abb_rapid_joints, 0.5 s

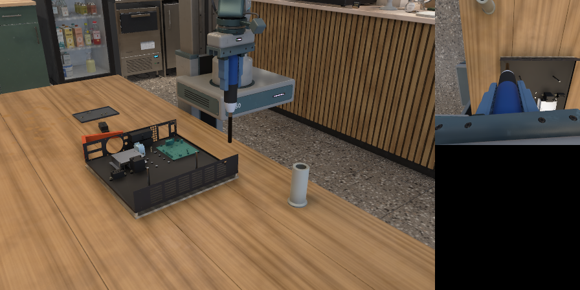R joints 23 20 -20 102 8 60 -52, 431 -302 1029, 0 0 -100, 11 -99 0, 32. Torso joints 500. Base. Camera 1146 -868 1304, -72 54 -43, 59 80 0
MoveAbsJ [22.9,19.6,-20.0,101.9,7.6,59.9,-52.0], vmax, fine, tool0;
g_MoveTo 32.2;
Set_torso [500.0];
Set_base [0.0,0.0,0.0];

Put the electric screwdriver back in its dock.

MoveAbsJ [15.3,29.6,-17.9,84.6,9.3,67.1,-40.9], vmax, fine, tool0;
g_MoveTo 0.4;
